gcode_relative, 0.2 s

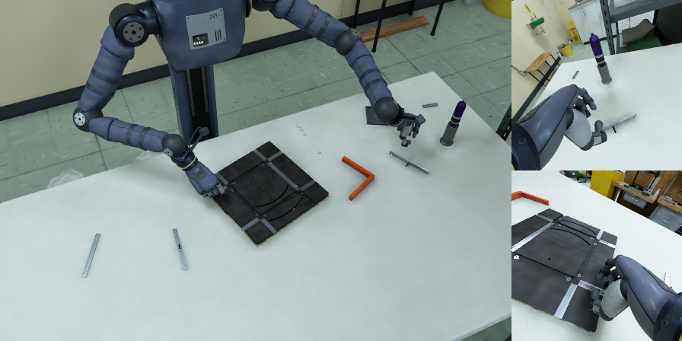R 429 -111 36, -10 33 -94, 97 25 -1, 7, tips 18 31 107, 18 63 108, 7 44 69, -10 41 61, -21 40 55. L 565 548 106, 28 14 -95, 44 -90 -1, 13, tips 17 -27 107, 17 -67 108, 6 -43 74, -9 -40 66, -21 -39 60. Base. Camera 1427 -424 1369, -58 27 -77, 41 91 0

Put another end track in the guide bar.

T1 G91 G1 X-9.8 Y-4.5 Z9.7 A-5.5 B1.7 C0.3 S37.3
T1 M100 (thumb) -0.1 -20.6 12.4
T1 M100 (index) -1.9 19.5 12.0
T1 M100 (middle) -0.5 0.0 3.6
T1 M100 (ring) 0.0 -0.7 2.9
T1 M100 (little) 0.0 -0.3 2.8
T2 G91 G1 X0.0 Y0.0 Z0.0 A0.0 B0.0 C0.0 S12.9
